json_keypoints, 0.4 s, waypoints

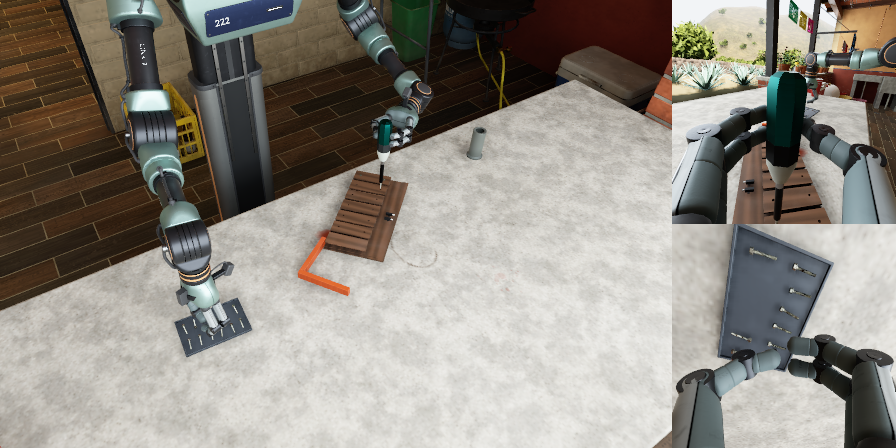R 582 -384 49, 6 -6 -100, 96 27 4, 6, tips 0 -12 129, 12 11 130, -12 11 131. L 406 209 194, 49 -87 5, -87 -49 1, 27, tips 0 23 145, 12 -21 147, -12 -21 146. Base. Camera 1252 -496 964, -59 39 -70, 55 84 0
{"right": {"points": [574.4, -376.3, 168.6, 569.5, -387.1, 48.5, 594.2, -380.1, 49.6], "thumb": [0.0, -11.9, 129.2], "index": [11.5, 11.1, 130.4], "middle": [-11.5, 10.9, 131.1]}, "left": {"points": [347.2, 313.0, 188.2, 385.9, 197.3, 194.6, 426.6, 220.3, 194.0], "thumb": [0.0, 23.0, 144.7], "index": [11.5, -20.6, 146.6], "middle": [-11.5, -21.1, 145.8]}, "base": [0.0, 0.0, 0.000]}

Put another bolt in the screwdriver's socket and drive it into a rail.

{"right": {"points": [574.4, -376.4, 168.5, 569.4, -387.3, 48.4, 594.3, -380.3, 49.5], "thumb": [0.0, -11.7, 129.3], "index": [11.5, 10.9, 130.6], "middle": [-11.5, 10.2, 131.0]}, "left": {"points": [347.2, 313.0, 180.1, 392.3, 200.9, 186.5, 420.2, 216.6, 186.1], "thumb": [0.0, -3.1, 133.7], "index": [11.5, 2.2, 137.6], "middle": [-11.5, -0.6, 138.1]}}
